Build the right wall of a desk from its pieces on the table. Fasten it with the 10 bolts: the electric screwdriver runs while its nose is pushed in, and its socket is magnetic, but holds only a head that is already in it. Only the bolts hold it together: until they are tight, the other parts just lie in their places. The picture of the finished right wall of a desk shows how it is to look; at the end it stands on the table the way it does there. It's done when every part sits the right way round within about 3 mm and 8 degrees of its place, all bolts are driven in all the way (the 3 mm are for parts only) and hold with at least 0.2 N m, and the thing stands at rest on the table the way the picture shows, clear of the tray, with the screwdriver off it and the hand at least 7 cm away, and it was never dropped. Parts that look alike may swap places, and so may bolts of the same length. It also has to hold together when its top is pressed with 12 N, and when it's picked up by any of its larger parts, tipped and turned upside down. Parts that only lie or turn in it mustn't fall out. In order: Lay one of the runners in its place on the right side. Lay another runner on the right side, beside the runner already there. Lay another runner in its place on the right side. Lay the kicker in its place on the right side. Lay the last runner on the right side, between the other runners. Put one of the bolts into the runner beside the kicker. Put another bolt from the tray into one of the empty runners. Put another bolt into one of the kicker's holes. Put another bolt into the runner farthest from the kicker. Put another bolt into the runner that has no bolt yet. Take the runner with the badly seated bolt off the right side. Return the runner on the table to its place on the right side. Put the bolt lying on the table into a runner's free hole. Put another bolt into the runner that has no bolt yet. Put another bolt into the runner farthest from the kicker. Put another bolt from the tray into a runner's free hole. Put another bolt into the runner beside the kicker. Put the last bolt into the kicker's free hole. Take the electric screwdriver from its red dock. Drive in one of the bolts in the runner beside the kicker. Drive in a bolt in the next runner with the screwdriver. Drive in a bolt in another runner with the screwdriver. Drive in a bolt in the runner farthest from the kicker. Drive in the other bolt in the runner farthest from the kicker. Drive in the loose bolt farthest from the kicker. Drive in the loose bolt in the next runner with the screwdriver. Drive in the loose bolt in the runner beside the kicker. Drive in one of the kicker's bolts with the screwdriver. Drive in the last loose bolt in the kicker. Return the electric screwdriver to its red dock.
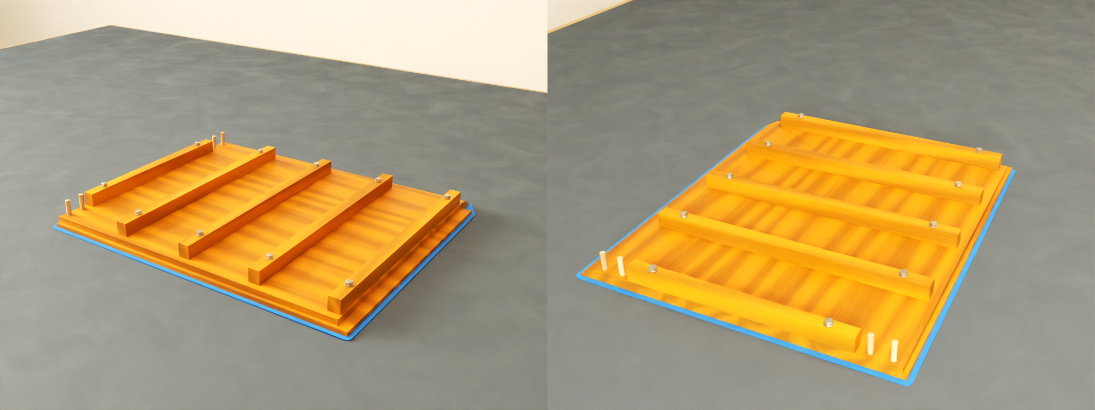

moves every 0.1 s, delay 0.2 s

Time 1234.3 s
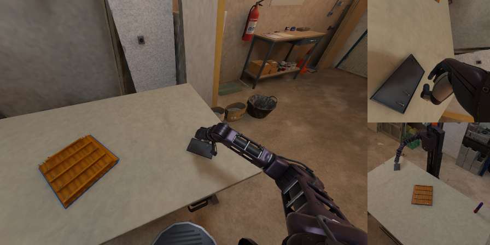C546 R528639350527591532413509549006t515526591i515552591m506536562r492534555l482533550e585599281 E495545

hold
hold
hold
hold
hold
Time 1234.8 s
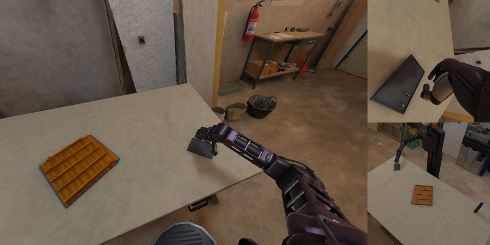C545 R529639350527591532413509549006t515526591i515552591m506536562r492534555l482533550e586599281 E495545

hold
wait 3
R501500501498501501500
R503501503496502502500
R505502505494504504500
R506503507492505505500
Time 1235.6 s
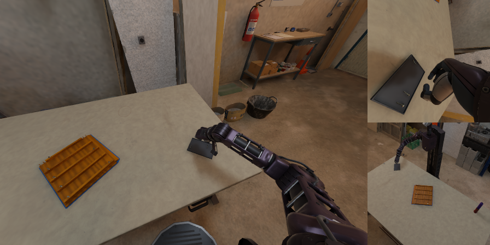C545 R529639351526592530414509549006t515526591i515552591m506536562r492534555l482533550e586599282 E495545

R509505508490506507500
R510505508488507508500
R511504508488508510500
R510504507488508510500
R510504505489507511500
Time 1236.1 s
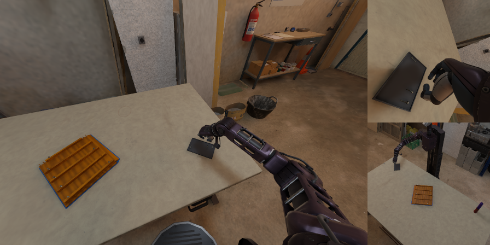C545 R533642354517598510418508557006t515526591i515552591m506536562r492534555l482533550e585597284 E495545

R508503503490507511500
R508503502490507512500
R508504502490506512500
R507505502491506511500
R506507501492505510500
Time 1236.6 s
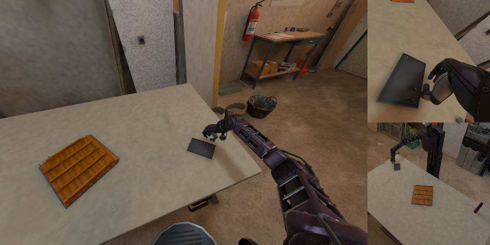C545 R538644356495599489425503566006t515526591i515552591m506536562r492534555l482533550e583597286 E495545

R505511500494504508500
R503514500496503506500
R501516500498502503500
R500514499
R499511499
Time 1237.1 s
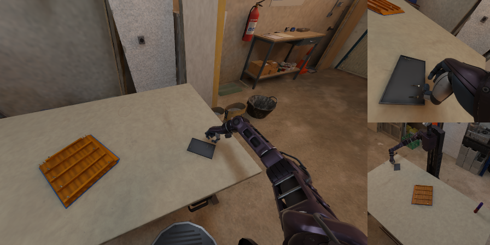C545 R540650356478595478430500572006t515526591i515552591m506536562r492534555l482533550e580600286 E495545

R499507499
R499503500
hold
hold
R499499499
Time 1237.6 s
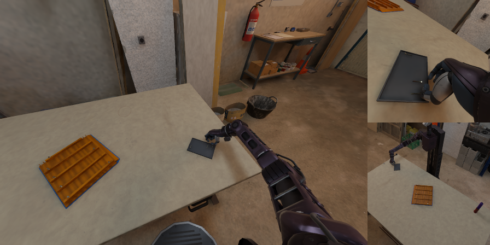C545 R540654356478595479430500572006t515526591i515552591m506536562r492534555l482533550e578601287 E495545

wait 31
R498500499
R497500498500499500500
R497501497500498500500
R497502497500498500500
R497503496500498500500
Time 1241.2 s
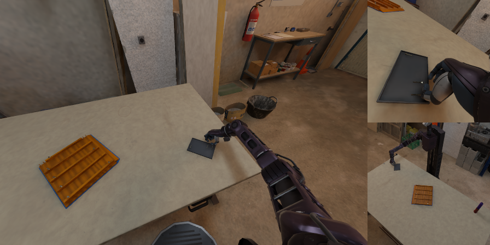C545 R540655356478595478429500571006t515526591i515552591m506536562r492534555l482533550e578601286 E495545

R497503496500497500500
R496502496500497500500
R496501496500498500500
R496502496500498500500
R496502497500498500500
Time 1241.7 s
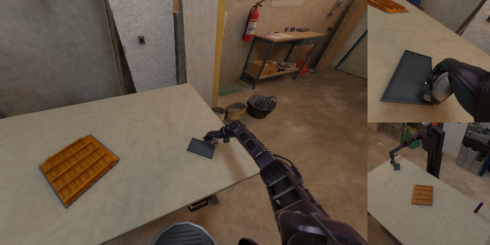C545 R538656354479595477426500568006t515526591i515552591m506536562r492534555l482533550e577602286 E495545

R496503497500498500500
R498503498
R499503499
R498501499
R498500499
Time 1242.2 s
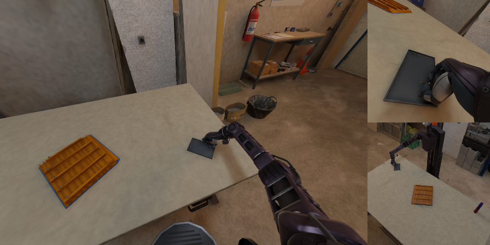C545 R537658353479595477425500566006t515526591i515552591m506536562r492534555l482533550e576603287 E495545

hold
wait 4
R500500499
R500501499
hold
R499501499
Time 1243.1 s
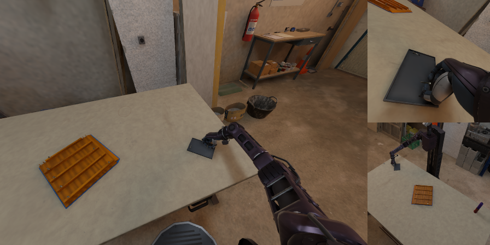C545 R537659353479595477425500566006t515526591i515552591m506536562r492534555l482533550e576603286 E495545

hold
R499501499t499501499
Rt500504499i501497499m500500499r500500499l500500499
Rt500505498i501495498m500500497r500500497l500500498
hold
Rt500503499m500500497l500500498
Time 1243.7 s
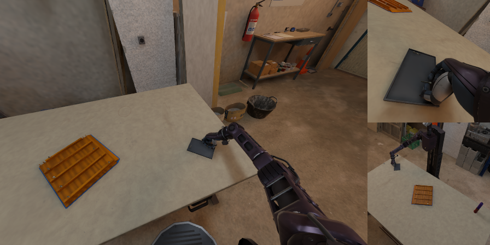C545 R537659353479595477425500566003t515528590i515551591m506536561r492534555l482533549e576603287 E495545

Rt500503500i500498500m500500497r500500498l500500498
R499500500r500500498
Rt500503500i500498500m500500497r500500498l500500498
Ri500498500r500500498
R500501499t499502500i500498500m500500498r500500498l500501498
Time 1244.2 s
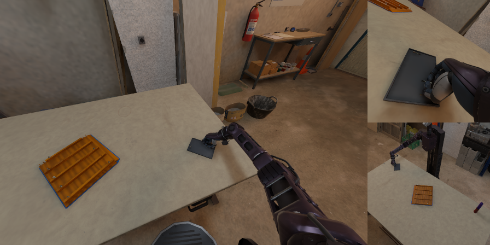C545 R537659353479595477425500566000t516533589i516546590m506537557r492534551l482533546e575603287 E495545

Rm500501498r500501498
Rm500501499
Rt500502500i500498500
Rm500500501
hold
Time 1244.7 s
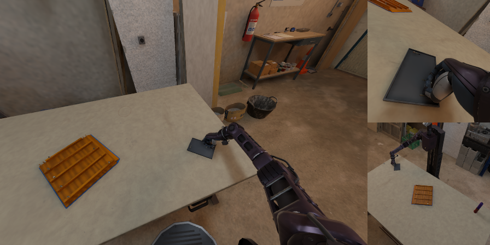C545 R537659354479595477425500566000t515534589i516546590m506537554r492535548l482534544e575603287 E495545

hold
Rt500502499
hold
R499499499
R500497499
R500494499
R499491500
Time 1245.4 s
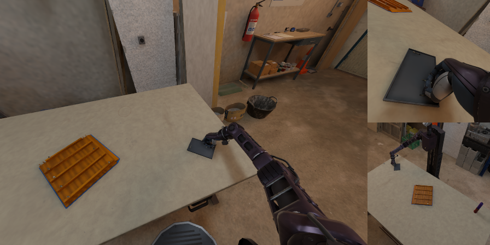C545 R537659353479595477425500566000t515534589i516545591m506537555r492535548l482534544e576603286 E495545

R498490500r500500501
R498490499l500500501
R499493499t500501500m500500501
hold
hold
